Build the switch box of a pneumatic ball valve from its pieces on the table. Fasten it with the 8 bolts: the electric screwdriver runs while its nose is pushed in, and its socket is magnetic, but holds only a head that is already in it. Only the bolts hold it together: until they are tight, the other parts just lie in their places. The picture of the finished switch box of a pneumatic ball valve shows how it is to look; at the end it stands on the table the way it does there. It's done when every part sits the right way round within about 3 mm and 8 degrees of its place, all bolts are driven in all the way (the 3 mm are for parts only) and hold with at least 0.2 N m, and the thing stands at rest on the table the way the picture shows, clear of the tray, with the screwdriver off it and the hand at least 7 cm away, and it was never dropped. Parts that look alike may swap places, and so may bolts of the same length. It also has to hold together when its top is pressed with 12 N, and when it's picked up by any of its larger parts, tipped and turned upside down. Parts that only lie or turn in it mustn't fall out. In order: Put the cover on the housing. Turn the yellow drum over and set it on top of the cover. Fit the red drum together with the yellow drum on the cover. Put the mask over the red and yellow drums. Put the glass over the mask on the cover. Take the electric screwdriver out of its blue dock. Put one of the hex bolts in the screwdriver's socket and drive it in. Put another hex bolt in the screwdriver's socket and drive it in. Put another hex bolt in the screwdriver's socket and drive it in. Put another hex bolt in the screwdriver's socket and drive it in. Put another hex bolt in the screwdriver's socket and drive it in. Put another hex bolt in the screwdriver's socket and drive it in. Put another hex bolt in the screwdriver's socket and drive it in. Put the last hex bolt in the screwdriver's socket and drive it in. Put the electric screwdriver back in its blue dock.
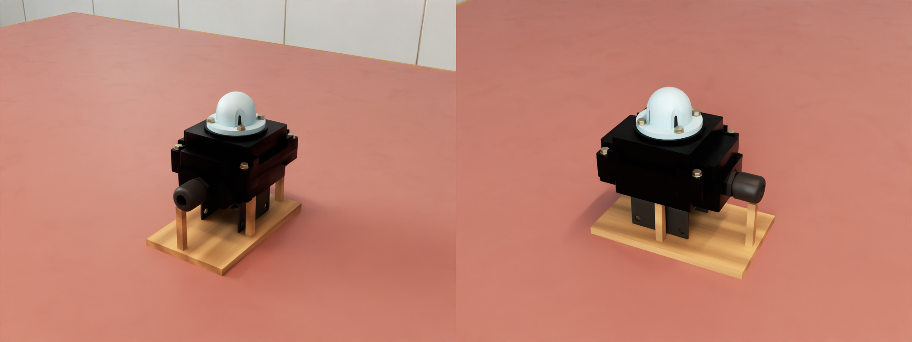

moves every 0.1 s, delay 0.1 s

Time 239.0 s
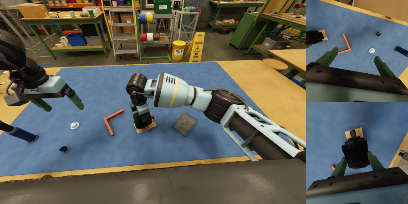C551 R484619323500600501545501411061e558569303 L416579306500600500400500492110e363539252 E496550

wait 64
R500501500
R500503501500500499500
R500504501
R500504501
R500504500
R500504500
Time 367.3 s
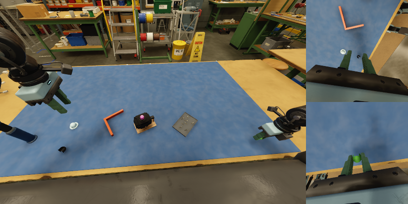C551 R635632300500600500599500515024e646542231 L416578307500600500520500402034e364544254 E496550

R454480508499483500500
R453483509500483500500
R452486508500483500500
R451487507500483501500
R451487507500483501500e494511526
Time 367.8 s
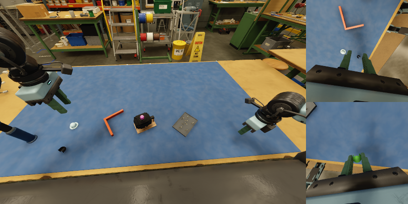C551 R609622304500600500589500546024e645546237 L416578307500600500520500402034e364544254 E496550

R450488508500483500500
R450488509500483500500
R450491507499483500500
R451491507500483500500
R451492508500482501500
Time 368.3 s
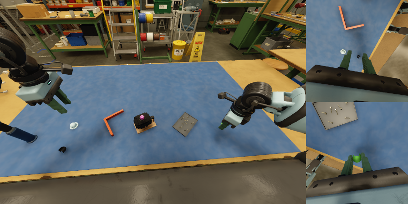C551 R582616308500600500569500572024e640553254 L416578307500600500520500402034e364544254 E496550

R450492508500482501500e476509541
R449492508500483500500
R450492508500483500500
R450493508500483501500
R449494508500482500500
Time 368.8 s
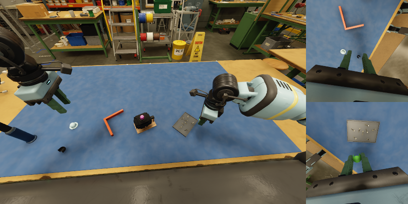C551 R554611312500600500542500591024e626558276 L416577306500600500520500402034e364544253 E496550

R449494507500482500500
R449494508500482500500
R451495509500483501500
R451496509501483501500
R451497509501482500500e455496522
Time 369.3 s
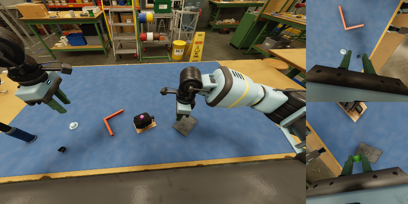C551 R527608316500600499510501600024e603561294 L416578306500600500520500402034e364544253 E496550

R450498508500482500500
R450499508500482501500
R450501508501482501500
R451503508501483500500
R452507508501484500500
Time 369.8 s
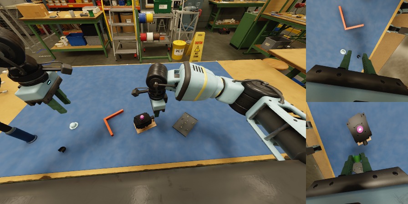C551 R499607320500600500475500597024e577560304 L416578307500600500520500402034e364544253 E496550

R461514506500486500500 L500500500
R472519504500490501500
R485519502501495501500
R495514501
R500507500
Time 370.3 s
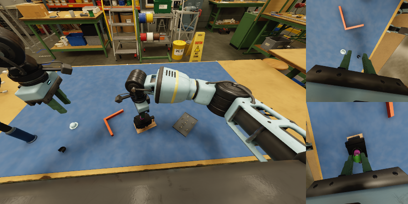C551 R484615323500600500457500591024e559562304 L416578307500600500520500402034e364544253 E496550

hold
hold
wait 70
R500501500499500500500
R500503500
R500503500
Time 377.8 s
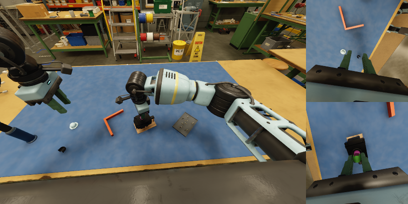C551 R484617323500600500458500591024e559563304 L416578307500600500520500402034e364544254 E496550

R500503500
R500502500
R500503500
R500503500
R500503500
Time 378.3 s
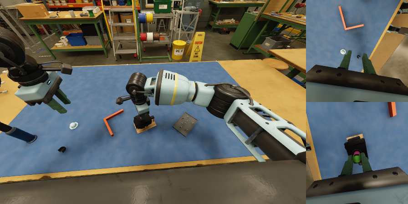C551 R484618323500600499458500591024e559564304 L416578307500600500520500402034e364544254 E496550

R500502500
R500503500
R500503500
R500502500
hold
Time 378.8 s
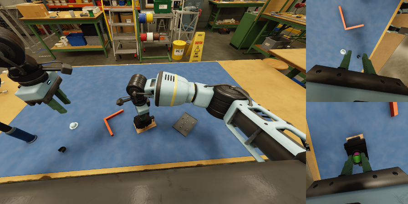C551 R484620322500600499458500591024e558564304 L416578307500600500520500402034e364544254 E496550

hold
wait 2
Re499495501
hold
R500500501
hold
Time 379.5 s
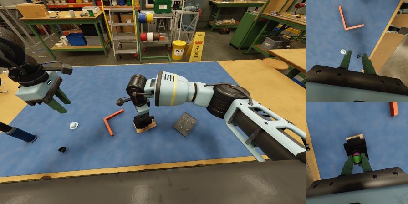C551 R484620323500600500458500591024e558563304 L416578307500600500520500402034e364544254 E496550

hold
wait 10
R500501500
hold
R500502500
R500502500
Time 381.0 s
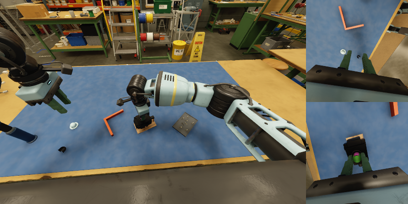C551 R484621323500600499458500591024e559564304 L416578307500600500520500402034e364544254 E496550

R500502500
R500502500
R500502500
R500502500
R500501500
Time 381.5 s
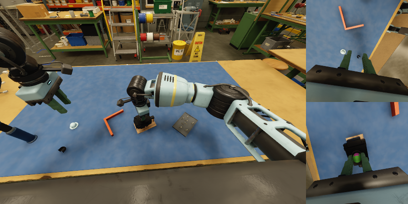C551 R484622323500600499458500591024e558564304 L416578307500600500520500402034e364544254 E496550

R500502500
hold
hold
R500501500
hold
R500502500
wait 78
R500502500500500500515
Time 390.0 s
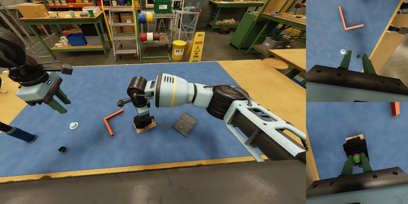C550 R484622323500600500458500591024e558565304 L416578307500600500520500402034e364544254 E496550

R500502500500500500512
hold
hold
hold
R500498500
R500496500
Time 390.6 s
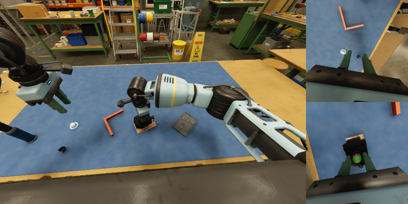C551 R484623323500600500458500591036e559565304 L416578307500600500520500402034e364544254 E496550

R500493500
R500490500
R500482501
R500476501
R500478500
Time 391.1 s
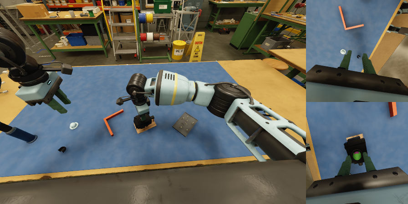C551 R484618323500600500458500591036e559562304 L416578307500600500520500402034e364544254 E496550

R500486499
R500494500
R500498500
hold
hold
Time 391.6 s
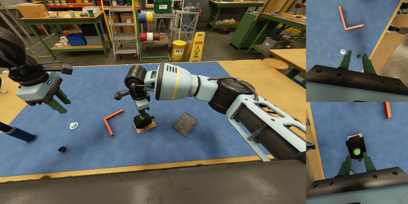C551 R484611323500600500458500591036e559559305 L416578307500600500520500402034e364544254 E496550

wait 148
L500500500500500500512
R502497500 L498500500499498501500
R506494500 L496499499497496501500
R514488501 L491506496494492502500
R522483500 L485516494490486504500
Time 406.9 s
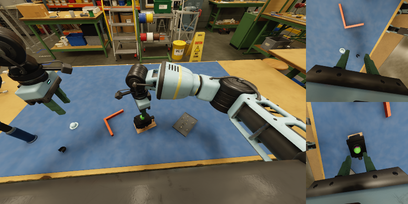C551 R486609323500600500458500591036e560558305 L415578306499600497525497403046e364544254 E496550

R531479499 L480527492488482506500e499499498
R538478498 L477533491486479508500
R543477498 L475536491486478509500
R544478498 L476539491486479510500e502505503
R544479497 L476540491487479512500
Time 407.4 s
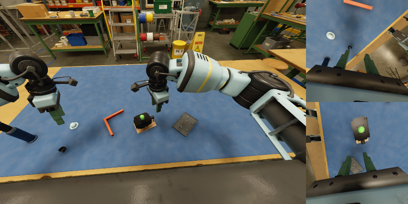C551 R505597322499600500458500591036e577553305 L403595302492595471559481422046e364546254 E496550

R545480497 L477538492488480513500e505504509
R546481497e540488487 L477540492488481514500
R545481498 L477538493489482514500e509508513
R545481498 L478540492489484515500e512508516
R546483497e537485479 L479541492490485516500
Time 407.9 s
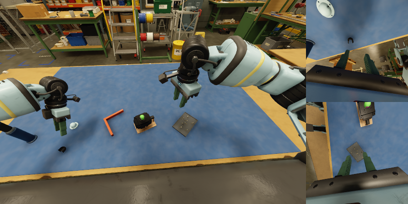C551 R530586321499600500458500591036e600547298 L390616297485582445587485454046e367550259 E496550

R546484497e536483477 L482539493491487514500
R546484497 L485533495493490512500
R547486497500500499500 L490525497496493508500
R546488497 L495517498498497504500
R542492498 L498509499500499502500
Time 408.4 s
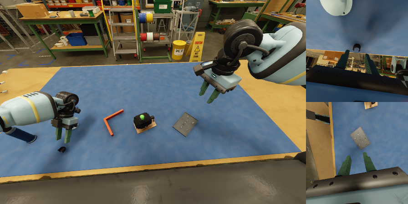C551 R555577319500600500458500591036e619541285 L382634294481570431596499473046e374558266 E496550

R537497498
R526502499
R514506499
R505505500
hold
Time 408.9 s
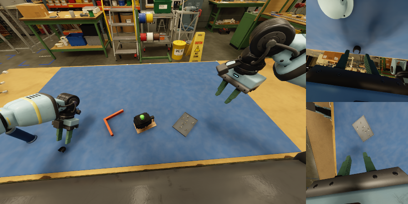C551 R569578319500600500458500591036e629541274 L382635294480570431596501473046e375559267 E496550

hold
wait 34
L500502498
L499505495
L497509491
L496513487
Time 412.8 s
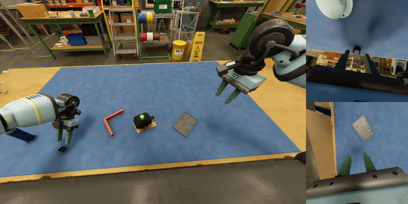C551 R569578319500600500458500591036e629542274 L382636293480570431596500473046e374560266 E496550

L496514486500499500500
L497512488
R501500500 L498508492
L499505495
hold
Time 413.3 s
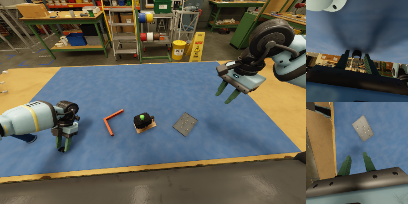C551 R570578319500600500458500591036e629542274 L380642287481570431597501474046e372562263 E496550

L500501499
L500500500500500500460
L500500500500500500460
L500500500500500500460
hold
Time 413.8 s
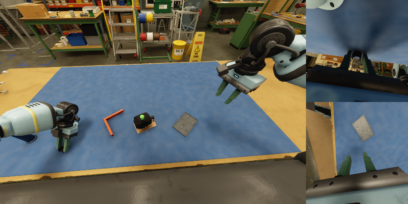C551 R570578319500600500458500591036e629542274 L380643286481570431597501474027e372562262 E496550

hold
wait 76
L500497500e500495501
L500491500
L504483502502500501500
L510475503505500503500
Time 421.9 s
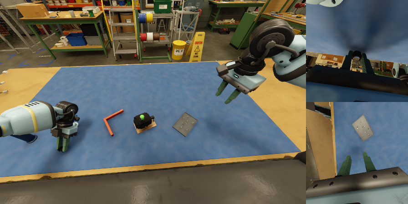C551 R570578319500600500458500591036e629542274 L380641286481570431597501474027e372560263 E496550

L522472508510499505500
R500500500 L535474512516498508500
L542478514520497510500
L544481516522496509500
L545484516522496508500
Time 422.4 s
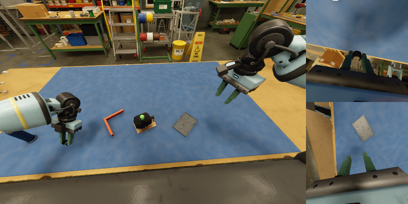C551 R570578319500600500458500591036e629542274 L394628291473581449596518478027e369553261 E496550

L545485516523496508500e511491516
L546485517524495507500
L547486517524495505500
L547487516524495504500
L547487517524495503500
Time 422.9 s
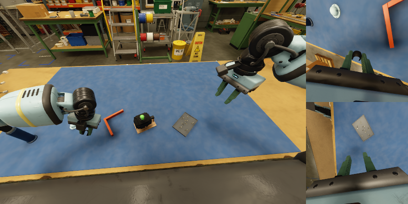C551 R570578319500600500458500591036e629542274 L419620300463592485593537499027e376549270 E496550

L548488517525495502500
L549488518525495502500e536496529
L548489517525495500500e541487530
Re501498499 L548489517526496499500e546480528
L548490517526496498500e550482525
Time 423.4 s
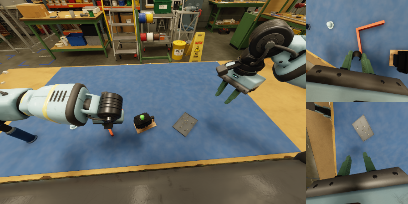C550 R570578319500600500458500591036e629542274 L445613310459588525590535525027e394547285 E496550

L549490518526497497500e555482522
L550494517525497496500e559484518
L551493518525498494500e559490513
L546498516523499494500
L537507512519500495500
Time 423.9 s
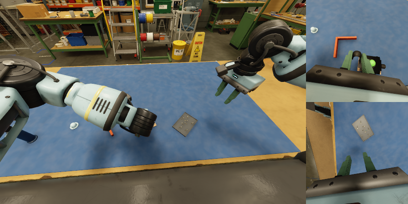C550 R570578319500600500458500591036e629541274 L472608320461569561590513543027e424539296 E496550

L524511508513500496500
L510513503
L501510500
L499504500500500500500
hold
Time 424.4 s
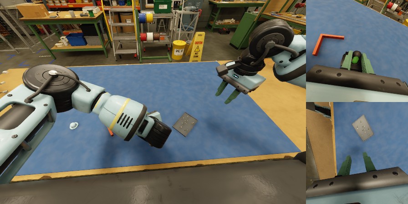C551 R570578319500600500458500591036e629541274 L483613323464558574590499544027e436545297 E496550

hold
hold
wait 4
Le497506500
Le491519499
Le487529497
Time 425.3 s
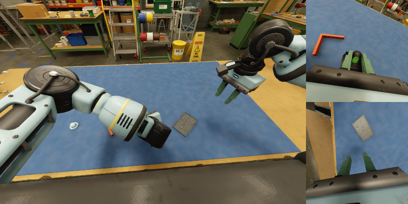C551 R570578319500600500458500591036e629541274 L483613323464558573590499544027e436546297 E496550

L500500500e487532495
Le489532493
Le490531492
Le492528492
hold
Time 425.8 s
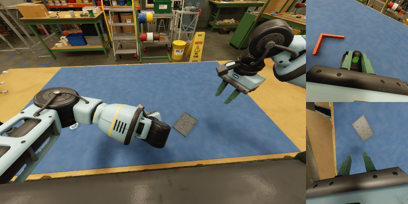C551 R570578319500600500458500591036e629541274 L483613323464558573590500544027e429563294 E496550

hold
hold
hold
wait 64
L500501500
hold
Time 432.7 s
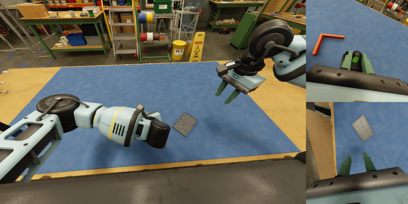C551 R570578319500600500458500591036e629541274 L483613323464558573590499544027e428567293 E496550

L500502500
hold
L500501500
L500501500
L500502499
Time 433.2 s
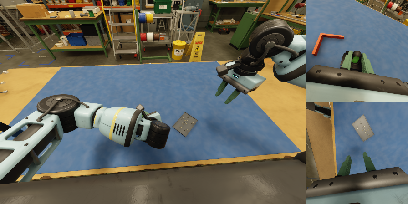C551 R570578319500600500458500591036e629541274 L483614323464558573590499544027e428567293 E496550

hold
L500501500
L500501500
L500502500
hold
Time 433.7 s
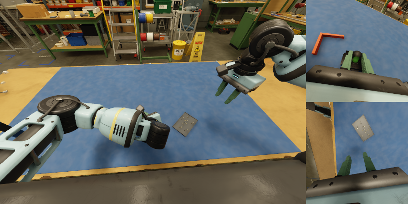C551 R570578319500600500458500591036e629541274 L483615323464558573590499544027e428568293 E496550

hold
L500501500
L500502500
hold
hold
L500501500
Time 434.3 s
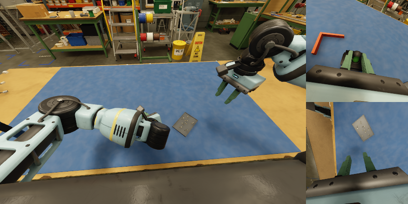C551 R570578319500600500458500591036e629541274 L483616323464558573590499544027e428568293 E496550

L500502500
hold
L500501500
L500501500
L500501500
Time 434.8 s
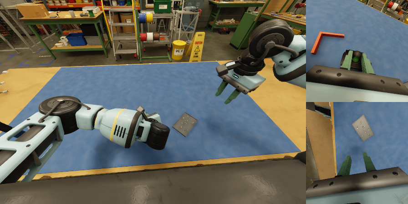C551 R570578319500600500458500591036e629541274 L483617323464558573590499544027e428568293 E496550

L500501500
L500501500
L500501500
hold
hold
hold
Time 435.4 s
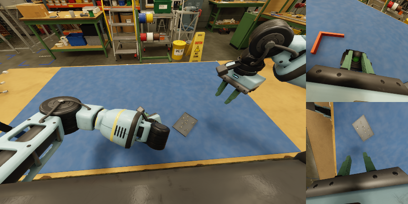C551 R570578319500600500458500591036e629541274 L483617323464558573590499544027e428569293 E496550

Le495521492
hold
hold
L500499500501500500500
hold
